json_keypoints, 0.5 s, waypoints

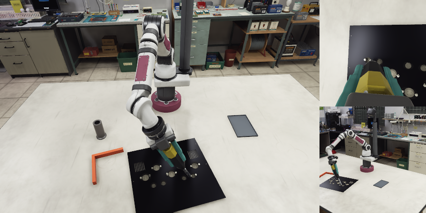R 488 17 134, 9 43 -90, 19 -89 -41, 33. Camera 883 -28 675, -78 -1 -62, 2 100 -3
{"arm": {"points": [477.4, -35.0, 241.2, 483.2, 40.5, 144.5, 493.3, -6.8, 122.7]}}

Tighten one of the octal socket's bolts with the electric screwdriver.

{"arm": {"points": [466.0, -15.3, 272.5, 478.3, 30.5, 161.8, 482.3, 11.3, 156.2]}}
